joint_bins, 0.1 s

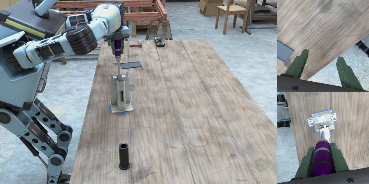R joints 136 25 -89 96 -71 97 -29, 477 -85 340, 0 2 -100, 98 18 0, 31. L joints 103 54 -60 116 -88 111 6, 443 269 263, 1 -1 -100, -82 -57 0, 58. Torso joints 417. Base. Camera 533 -1383 831, 3 87 -49, 100 -4 -1

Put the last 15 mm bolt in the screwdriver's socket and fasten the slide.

128 128 128 128 128 128 128 1 128 128 128 128 128 128 128 135 128 128 128 128
